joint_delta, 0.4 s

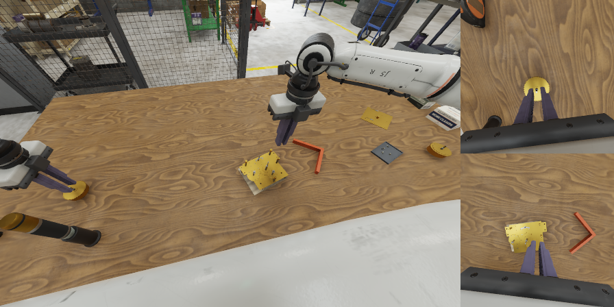R joints 88 54 -88 108 -91 91 54, 440 -251 168, 0 0 -100, 0 -100 0, 9. L joints 80 66 -97 75 91 -74 -86, 481 484 60, 0 -1 -100, 99 -11 0, 18. Torso joints 364. Base. Head -12 54. Camera 142 -15 564, 58 -12 -81, -21 -98 0

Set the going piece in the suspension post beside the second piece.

R500500500500500500500501 L493498498501494508506482 B500500500
